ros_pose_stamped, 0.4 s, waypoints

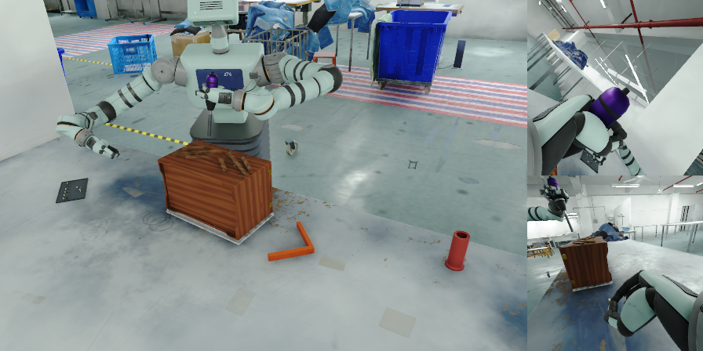R 482 -300 135, -36 69 -63, 87 49 4, 0, tips 16 34 89, 16 45 90, 5 38 52. L 508 33 392, -62 -78 11, -79 60 -14, 0, tips 10 -35 97, 17 -28 98, 5 -37 69. Base. Camera 1683 390 750, -86 -13 -49, -13 99 -4
right_pose: {position: {x: 0.4816, y: -0.2997, z: 0.1351}, orientation: {x: -0.451, y: -0.782, z: -0.232, w: 0.362}}
right_gripper: {position: 0.0000}
right_thumb: {thumb_x: 0.0155, thumb_y: 0.0339, thumb_z: 0.0890}
right_index: {index_x: 0.0159, index_y: 0.0445, index_z: 0.0903}
right_middle: {middle_x: 0.0055, middle_y: 0.0378, middle_z: 0.0523}
left_pose: {position: {x: 0.5080, y: 0.0332, z: 0.3915}, orientation: {x: 0.245, y: -0.619, z: 0.373, w: 0.647}}
left_gripper: {position: 0.0000}
left_thumb: {thumb_x: 0.0103, thumb_y: -0.0351, thumb_z: 0.0968}
left_index: {index_x: 0.0169, index_y: -0.0276, index_z: 0.0978}
left_middle: {middle_x: 0.0048, middle_y: -0.0369, middle_z: 0.0691}
base: {forward: 0.0000, left: 0.0000, turn_left: 0.000}

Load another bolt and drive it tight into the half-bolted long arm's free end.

right_pose: {position: {x: 0.4835, y: -0.2396, z: 0.1726}, orientation: {x: -0.412, y: -0.761, z: -0.271, w: 0.421}}
right_thumb: {thumb_x: 0.0160, thumb_y: 0.0422, thumb_z: 0.0841}
right_index: {index_x: 0.0180, index_y: 0.0359, index_z: 0.0850}
left_pose: {position: {x: 0.4442, y: -0.0111, z: 0.4073}, orientation: {x: 0.029, y: -0.674, z: 0.297, w: 0.675}}
left_thumb: {thumb_x: 0.0258, thumb_y: -0.0527, thumb_z: 0.0894}
left_index: {index_x: 0.0209, index_y: -0.0082, index_z: 0.0826}
left_middle: {middle_x: 0.0051, middle_y: -0.0363, middle_z: 0.0620}
base: {forward: 0.0000, left: -0.0001, turn_left: 0.000}
